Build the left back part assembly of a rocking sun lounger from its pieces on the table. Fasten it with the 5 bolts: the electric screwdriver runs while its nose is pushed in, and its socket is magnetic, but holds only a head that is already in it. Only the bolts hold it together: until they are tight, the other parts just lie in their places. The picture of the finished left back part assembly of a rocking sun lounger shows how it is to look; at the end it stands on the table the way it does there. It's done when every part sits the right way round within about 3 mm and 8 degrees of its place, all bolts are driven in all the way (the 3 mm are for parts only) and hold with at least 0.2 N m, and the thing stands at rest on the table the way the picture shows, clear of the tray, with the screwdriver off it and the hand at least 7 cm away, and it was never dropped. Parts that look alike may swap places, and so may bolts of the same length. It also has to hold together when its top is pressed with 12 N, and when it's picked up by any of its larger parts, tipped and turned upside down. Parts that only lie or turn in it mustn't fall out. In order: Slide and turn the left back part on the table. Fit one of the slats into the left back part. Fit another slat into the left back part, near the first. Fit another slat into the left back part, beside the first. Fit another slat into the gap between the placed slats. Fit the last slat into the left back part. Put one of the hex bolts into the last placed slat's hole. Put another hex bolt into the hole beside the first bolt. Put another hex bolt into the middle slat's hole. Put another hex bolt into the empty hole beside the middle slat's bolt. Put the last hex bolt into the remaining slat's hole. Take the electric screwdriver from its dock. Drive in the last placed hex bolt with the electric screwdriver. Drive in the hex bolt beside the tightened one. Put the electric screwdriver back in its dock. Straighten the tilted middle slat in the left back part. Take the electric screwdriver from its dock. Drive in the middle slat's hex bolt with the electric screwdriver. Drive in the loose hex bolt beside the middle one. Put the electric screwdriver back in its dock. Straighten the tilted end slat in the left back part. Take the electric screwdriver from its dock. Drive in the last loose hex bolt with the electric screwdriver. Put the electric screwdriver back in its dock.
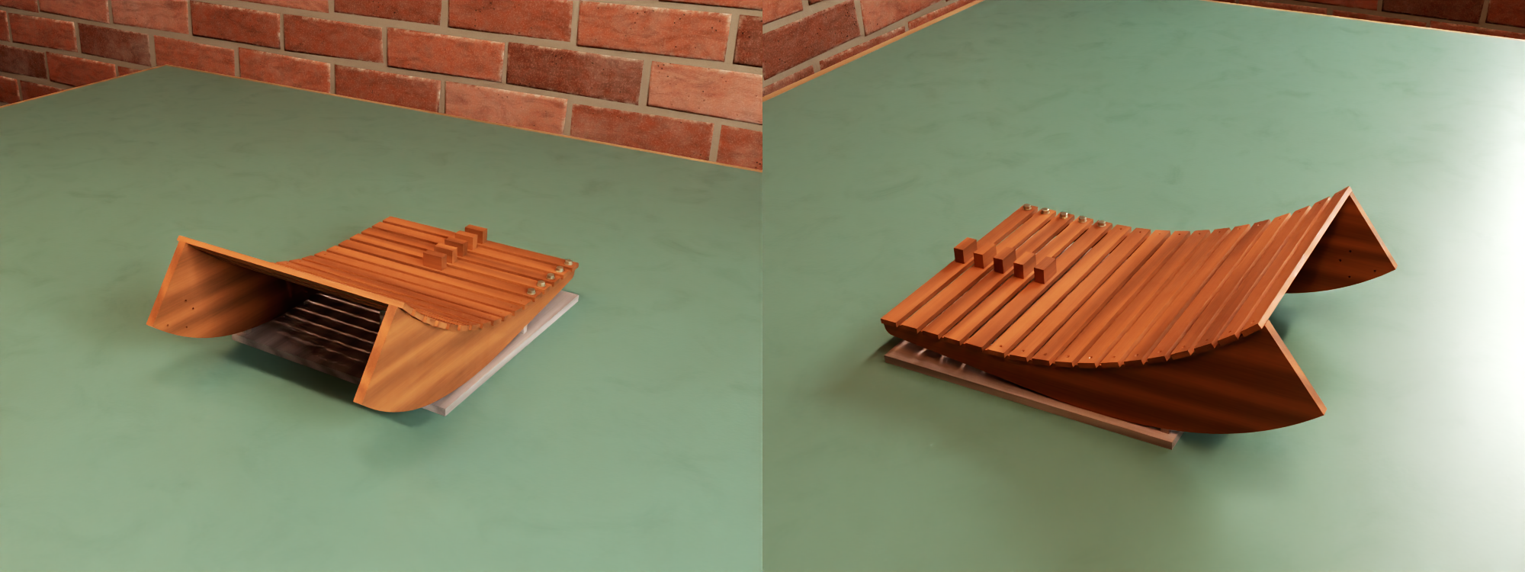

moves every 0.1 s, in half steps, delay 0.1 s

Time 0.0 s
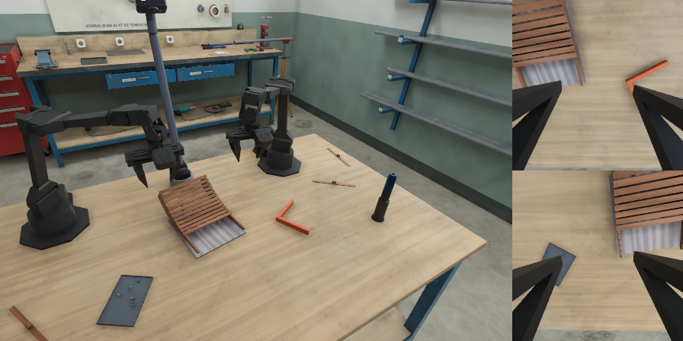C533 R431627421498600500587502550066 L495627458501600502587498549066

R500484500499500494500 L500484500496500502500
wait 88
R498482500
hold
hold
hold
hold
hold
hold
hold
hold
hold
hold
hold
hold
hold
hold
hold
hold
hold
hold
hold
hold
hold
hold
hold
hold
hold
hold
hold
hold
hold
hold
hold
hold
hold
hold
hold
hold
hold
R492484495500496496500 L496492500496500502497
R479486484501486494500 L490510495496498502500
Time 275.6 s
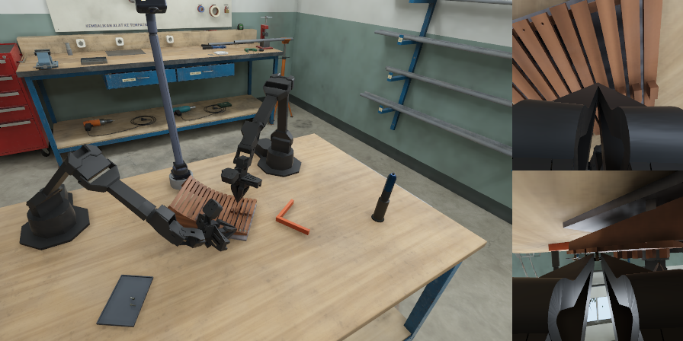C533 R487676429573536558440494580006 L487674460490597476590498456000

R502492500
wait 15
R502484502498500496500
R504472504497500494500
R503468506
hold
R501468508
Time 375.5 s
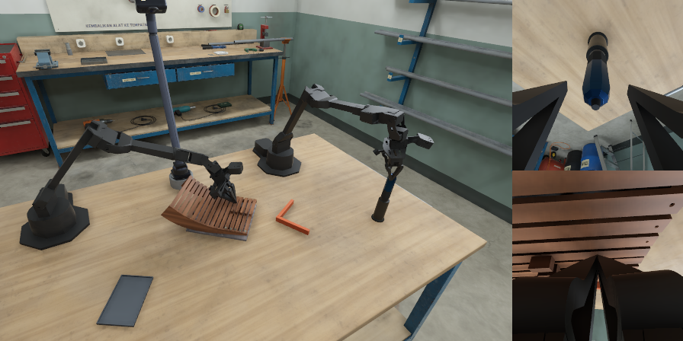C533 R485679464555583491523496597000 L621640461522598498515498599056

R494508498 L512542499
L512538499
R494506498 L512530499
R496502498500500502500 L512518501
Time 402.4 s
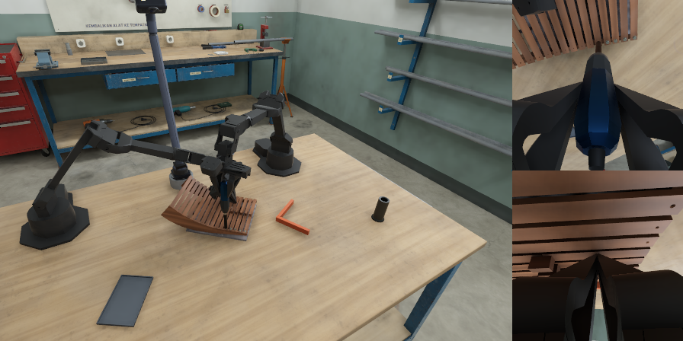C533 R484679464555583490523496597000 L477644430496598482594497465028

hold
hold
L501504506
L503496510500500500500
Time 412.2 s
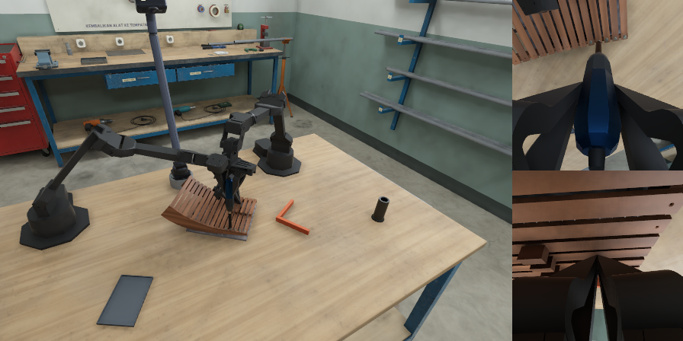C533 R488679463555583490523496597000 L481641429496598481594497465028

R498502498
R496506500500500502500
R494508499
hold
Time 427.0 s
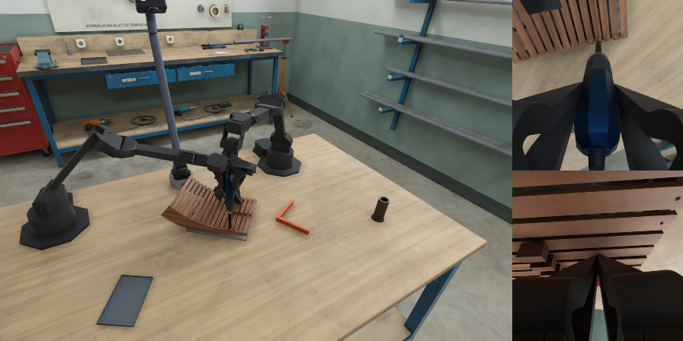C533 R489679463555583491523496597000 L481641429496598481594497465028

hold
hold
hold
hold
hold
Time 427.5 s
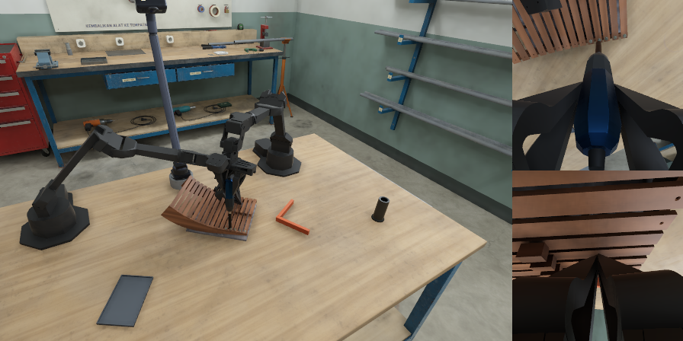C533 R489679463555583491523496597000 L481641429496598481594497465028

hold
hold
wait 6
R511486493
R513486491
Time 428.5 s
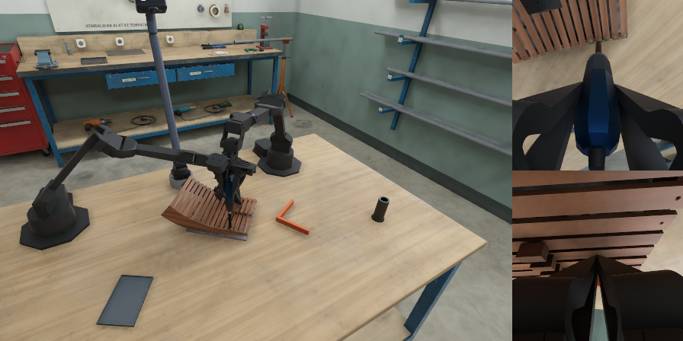C533 R489679463555583491523496597000 L481641429496598481594497465028

hold
hold
hold
hold
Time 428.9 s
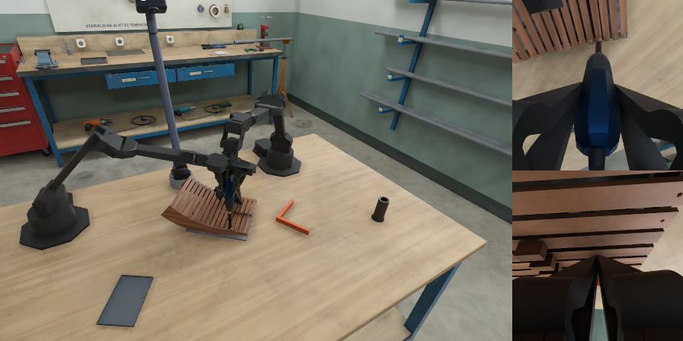C533 R490679463555583491522496597000 L481641429496598481594497465028

hold
hold
hold
hold
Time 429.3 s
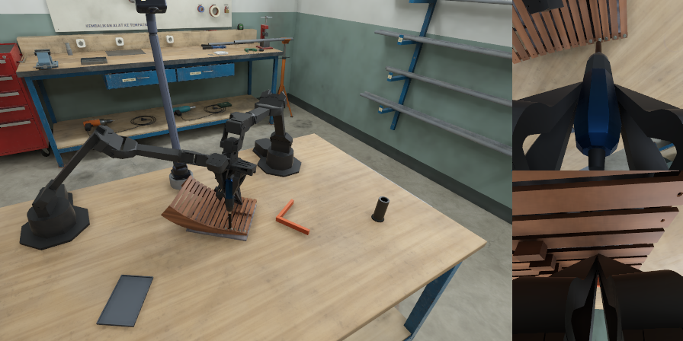C533 R490679463555583491522496597000 L481641429496598481594497465028

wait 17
R505490490500502498500
R499500490500502502500
R493506489500502504500
R493508489
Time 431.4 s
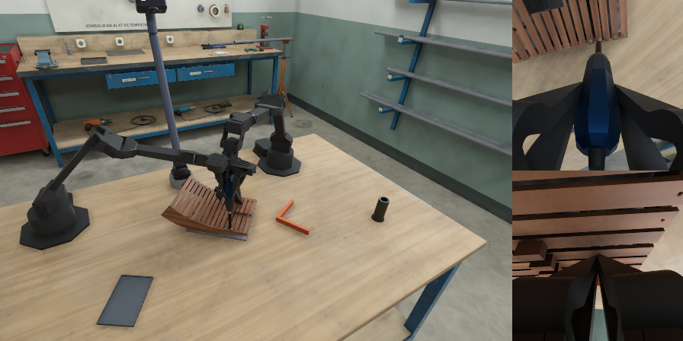C533 R490679463555583491523496597000 L481641429496598481594497465028

R493506491
R493502493500502502500
R494498498
hold
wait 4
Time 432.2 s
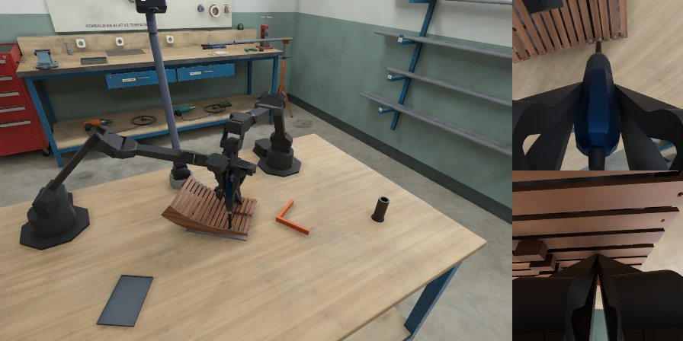C533 R490679463555583491523496597000 L481641428496598481594497465028

hold
hold
hold
hold
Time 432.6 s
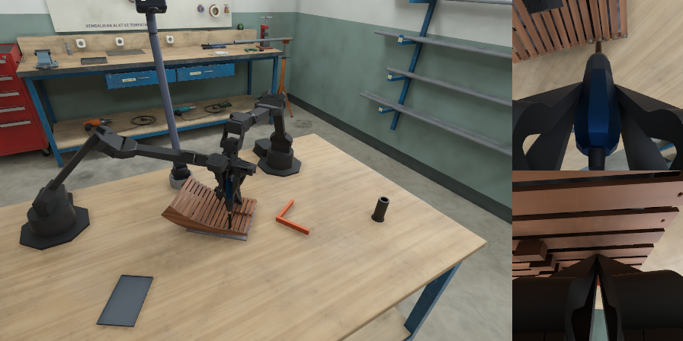C533 R490679463555583491523496597000 L481641428496598481594497465028

hold
hold
hold
hold
hold
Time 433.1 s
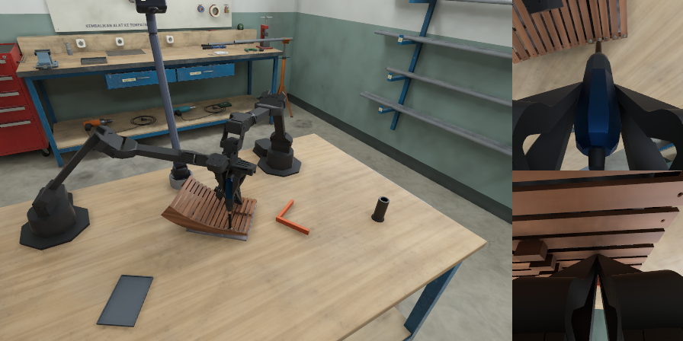C533 R490679463555583491523496597000 L481641428496598481594497465028

hold
hold
hold
hold
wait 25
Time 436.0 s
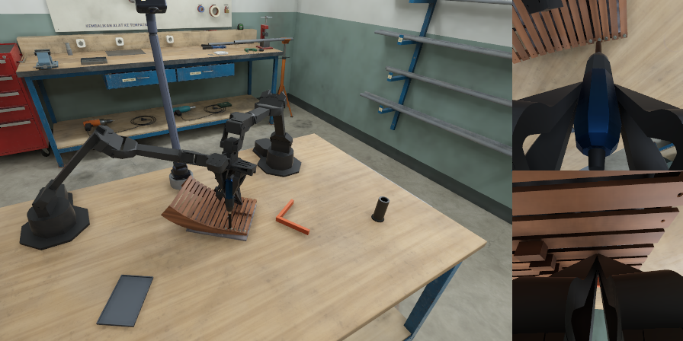C533 R489679463555583490523496597000 L481641428496598481594497465028

L504466498
L510462503491500507500
L516460505491500509500
L520458506491500513500
L524452504489500513500
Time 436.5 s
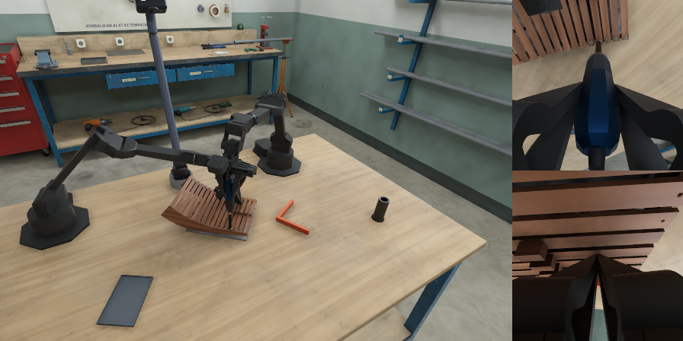C533 R489679463555583490523496597000 L482642429495598482594499465028

L522452504489500515500
L518456504
hold
hold
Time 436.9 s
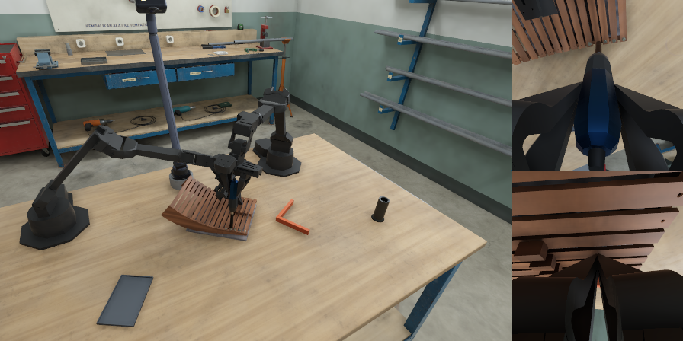C533 R489679463555583490523496597000 L485642429490598481594503465028

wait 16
R496498498500500500500
hold
hold
L502458500492500505500
L498470496494500503500
L499478494
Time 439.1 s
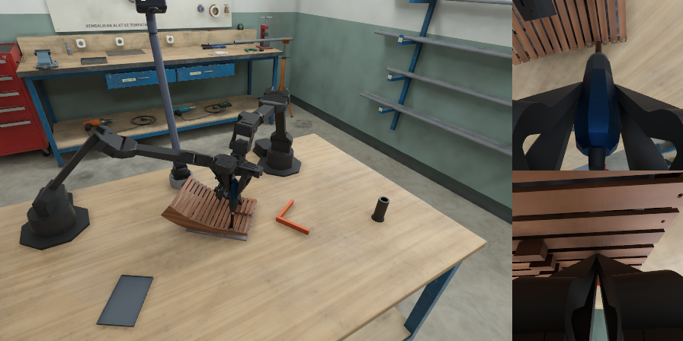C533 R489679463555583490522496597000 L485642430489598481594504465028

L499480494494500501500
L499482494
L499482494496500502500
L496482496
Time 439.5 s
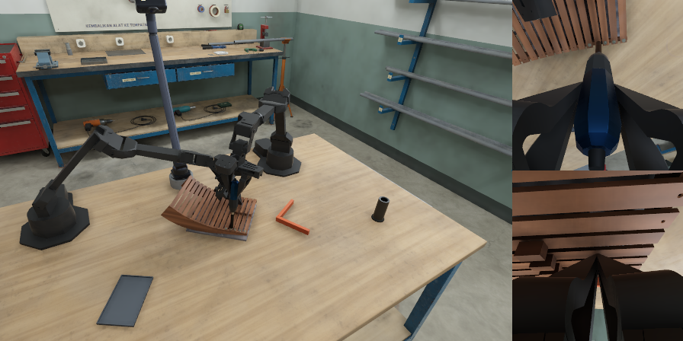C533 R489679463555583490522496597000 L485643430490598482594503465028

hold
L498484496
hold
hold
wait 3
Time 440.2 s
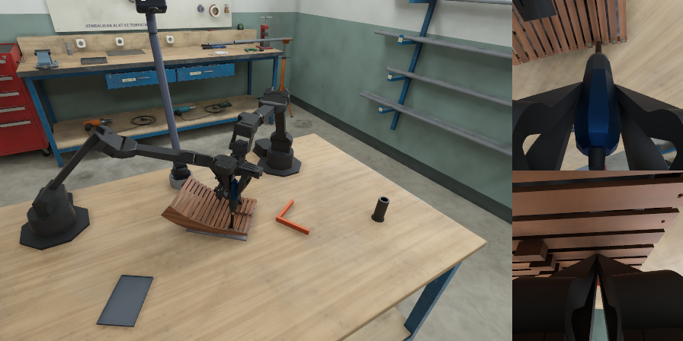C533 R489679463555583490522496597000 L485643429490598482594504465028

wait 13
L496482496
L496480496496500504500
L496482496
L494482496
L495484494
L493486493496500506500
hold
hold
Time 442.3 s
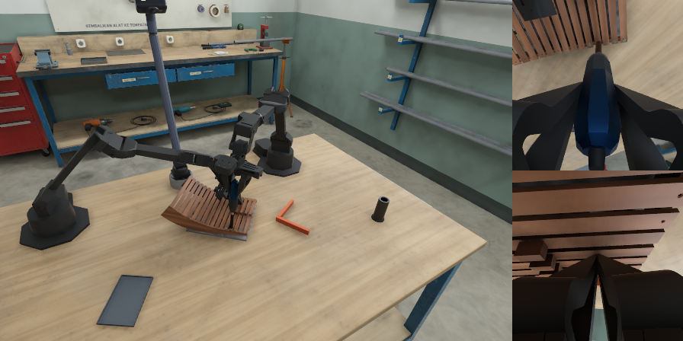C533 R489679463555583491522496597000 L484643429489598482594504465028

hold
hold
hold
hold
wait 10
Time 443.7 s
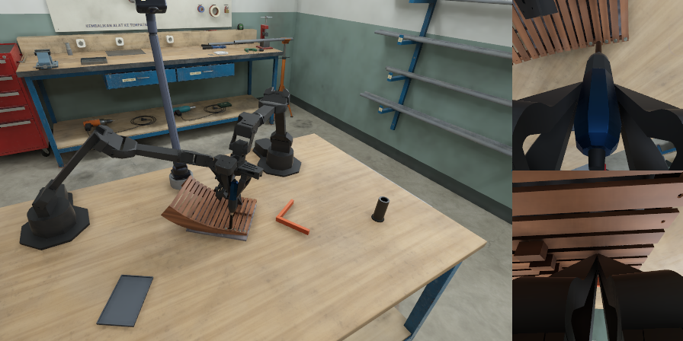C533 R489679463555583491522496597000 L484643429488598482594505466028

L496486496
L498488496496500502500
L500492498498500500500
L500498498500500500500
L500504500
L500510500502500498500
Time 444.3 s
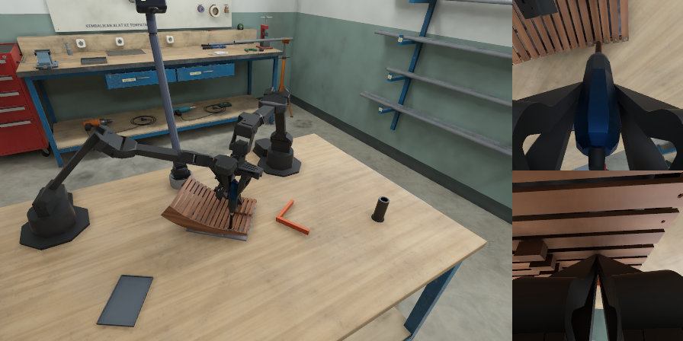C533 R489679463555583491522496597000 L484643429488598482594505466028

L500512502504500498500
L500514502
hold
hold
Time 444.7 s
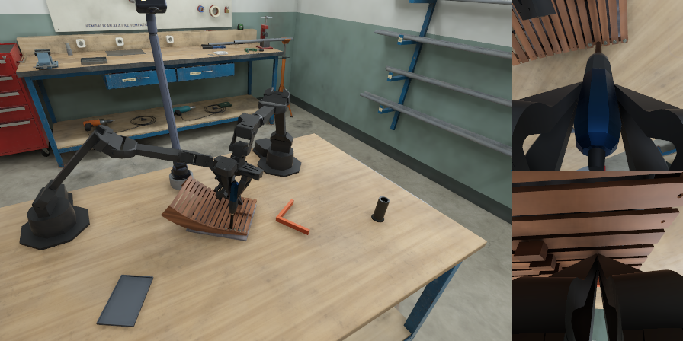C533 R489679463555583491522496597000 L485644429489598483594505466028

hold
hold
hold
hold
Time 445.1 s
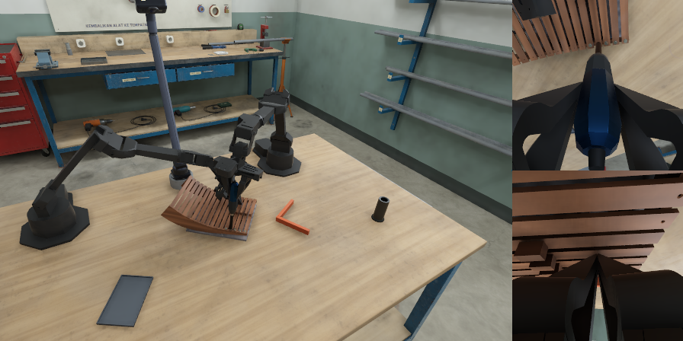C533 R489679463555583491522496597000 L484644429489598483594505466028

hold
hold
hold
hold
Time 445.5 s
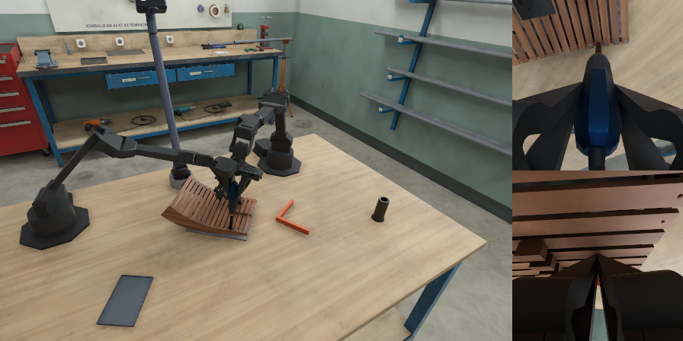C533 R489679463555583491522496597000 L484644429489598483594505466028

L496504502500500496500
L490502503
L486502503499500492500
L486502505499502490500
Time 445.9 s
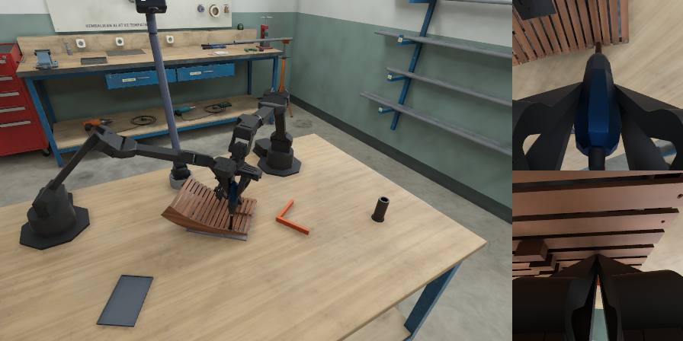C533 R489679463555583491522496597000 L484644429490598483594503466028

L483504507499502490500
L485506507499502490500
L487508507
L489512509502502494500
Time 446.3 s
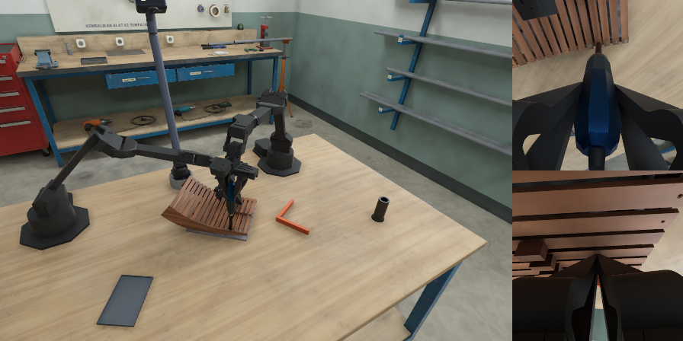C533 R489679463555583491522496597000 L482644430494598482594499465028

L493516509504500496500
L493520509506500497500
L495522510
L495522510
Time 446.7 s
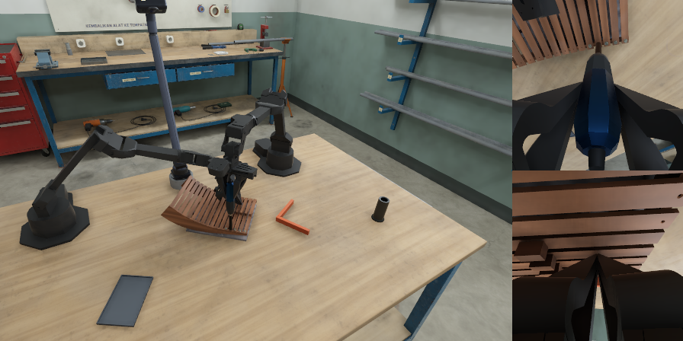C533 R489679463555583491522496597000 L482645430496598481594497465028

L495524510
hold
L495526510
L497526510
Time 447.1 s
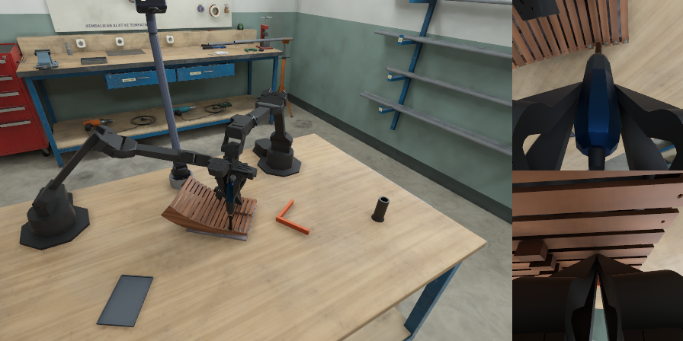C533 R489679463555583491522496597000 L482645430496598481594497465028

L497528510508502497500
hold
L497528512
L497530512
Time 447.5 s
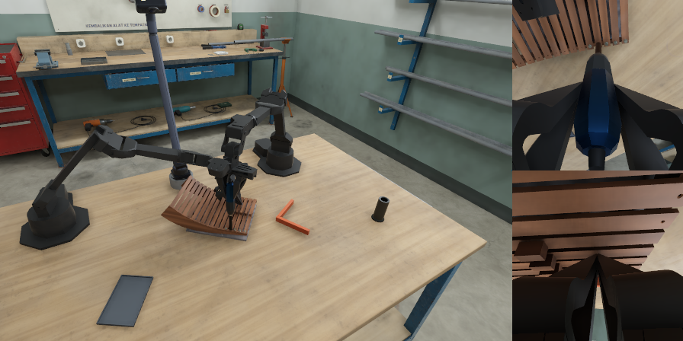C533 R489679463555583491522496597000 L482645430496598481594497465028

hold
L497530512
L497532512
hold
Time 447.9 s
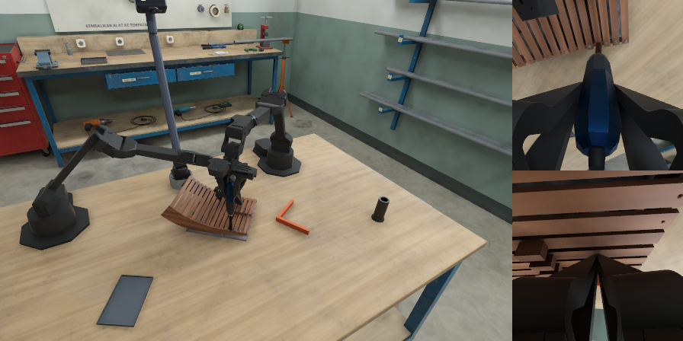C533 R489679463555583491522496597000 L482645430496598481594497465028

L497532512
hold
hold
hold
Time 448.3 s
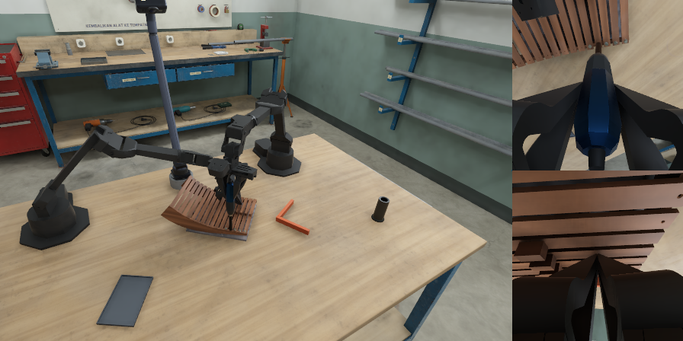C533 R489679463555583491522496597000 L482645430496598481594497466028

hold
hold
hold
hold
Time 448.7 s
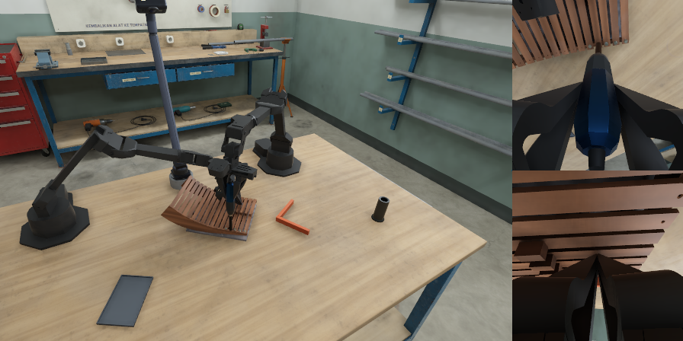C533 R489679463555583491522496597000 L482645430496598481594497466028

hold
hold
hold
hold
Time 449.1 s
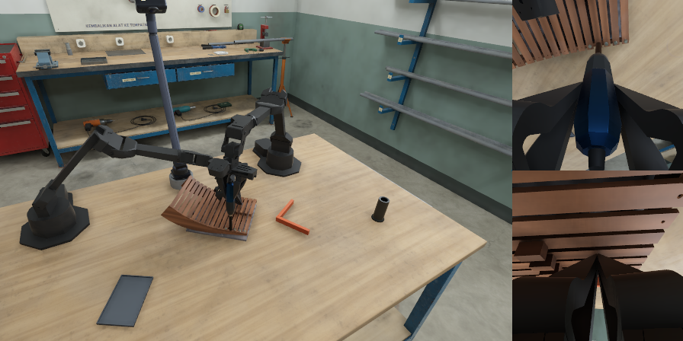C533 R489679463555583491522496597000 L482645430496598481594497466028

hold
hold
hold
hold
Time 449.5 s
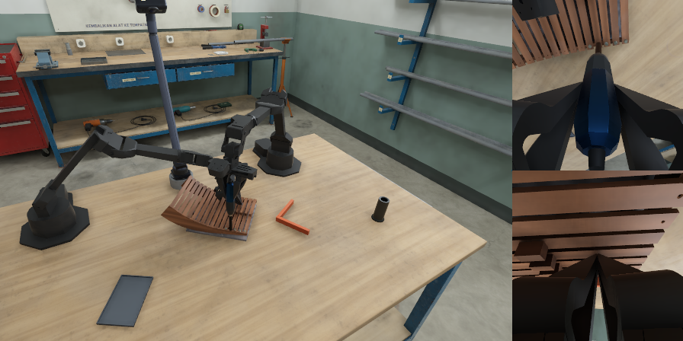C533 R489679463555583491522496597000 L482645430496598481594497466028

hold
hold
hold
hold
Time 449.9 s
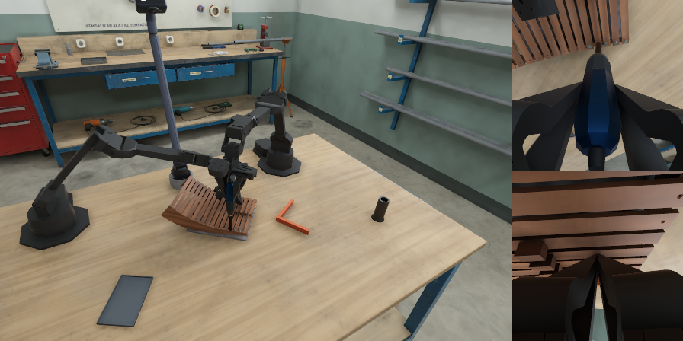C533 R489679463555583491522496597000 L482645430496598481594497466028

hold
hold
hold
hold
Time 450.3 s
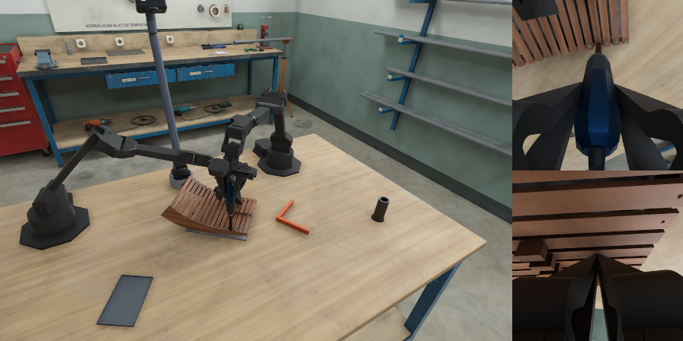C533 R489679463555583491522496597000 L482645430496598481594497466028

hold
hold
hold
hold
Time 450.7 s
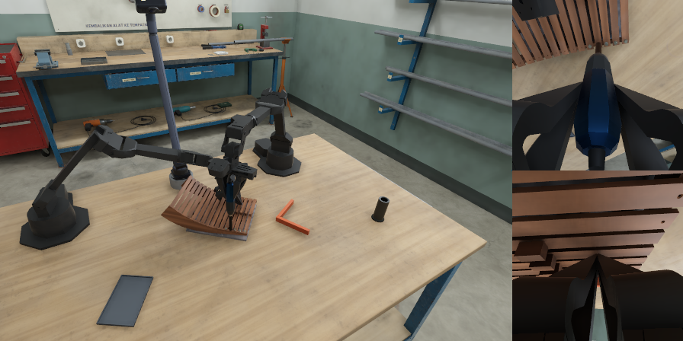C533 R489679463555583491522496597000 L482645430496598481594497466028

hold
hold
hold
hold
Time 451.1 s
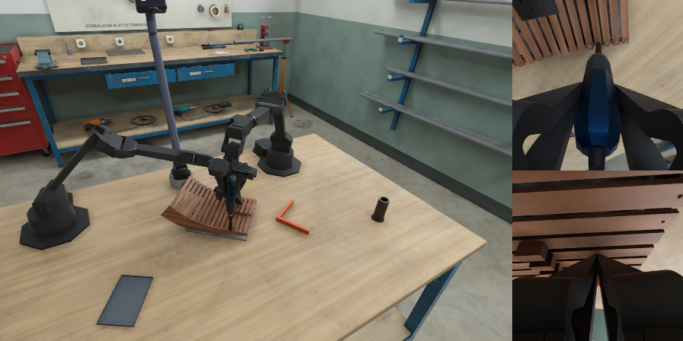C533 R489679463555583491522496597000 L482645430496598481594497466028

hold
hold
hold
hold
